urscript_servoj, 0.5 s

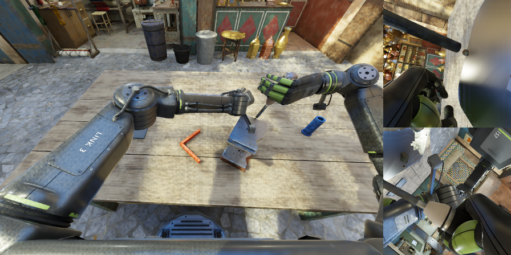R joints 42 57 -18 92 136 -80 -154, 487 -234 314, 66 75 -10, -75 64 -17, 0, tips 15 42 123, 21 49 125, 4 45 122, -12 47 122, -27 49 109. L joints 89 -13 -105 64 35 -47 38, 591 -216 143, 60 14 -79, -47 86 -21, 5, tips 18 -33 107, 18 -61 108, 7 -44 74, -10 -40 66, -21 -39 59. Torso joints 365. Base. Head 0 50. Camera 101 -4 569, 64 0 -77, 0 -100 0
servoj([0.7301, 0.9921, -0.3075, 1.6113, 2.3766, -1.4018, -2.6821]) # right
rq_move(255) # right
set_thumb([0.015, 0.042, 0.123]) # right
set_index([0.021, 0.049, 0.125]) # right
set_middle([0.004, 0.045, 0.122]) # right
set_ring([-0.012, 0.047, 0.122]) # right
set_little([-0.027, 0.049, 0.109]) # right
servoj([1.5520, -0.2221, -1.8246, 1.1162, 0.6044, -0.8236, 0.6588]) # left
rq_move(242) # left
set_thumb([0.018, -0.033, 0.107]) # left
set_index([0.018, -0.061, 0.108]) # left
set_middle([0.007, -0.044, 0.074]) # left
set_ring([-0.010, -0.040, 0.066]) # left
set_little([-0.021, -0.039, 0.059]) # left
set_torso([0.365])
set_base([0.000, 0.000, 0.0000])
set_head([0.0008, 0.8720])

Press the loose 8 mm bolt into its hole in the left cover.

servoj([0.6602, 1.0049, -0.2484, 1.6981, 2.3295, -1.3618, -2.7048]) # right
set_thumb([0.023, 0.066, 0.112]) # right
set_index([0.018, 0.022, 0.109]) # right
set_middle([0.005, 0.044, 0.121]) # right
set_little([-0.028, 0.049, 0.108]) # right
servoj([1.5506, -0.2220, -1.8253, 1.1158, 0.6022, -0.8230, 0.6602]) # left
rq_move(243) # left
set_middle([0.007, -0.044, 0.075]) # left
set_ring([-0.010, -0.040, 0.065]) # left
set_torso([0.366])
